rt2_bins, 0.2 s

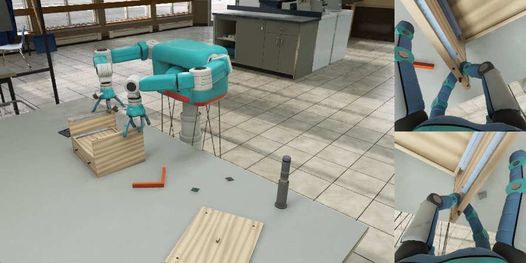R 502 -87 935, 0 0 -100, -43 -90 0, 3, tips 0 -8 123, 82 0 119, 0 9 123, -82 0 119. L 538 200 935, 0 0 -100, 18 -98 0, 3, tips 0 8 122, 79 0 120, 0 -9 123, -79 0 120. Base. Camera 1348 1377 1588, -65 -63 -43, -70 71 0

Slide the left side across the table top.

0 128 128 128 128 128 128 255 128 128 128 125 128 129 128 128 128 131 128 129 128 128 128 128 128 128 255 128 128 128 127 128 128 128 128 128 129 128 128 128 128 128
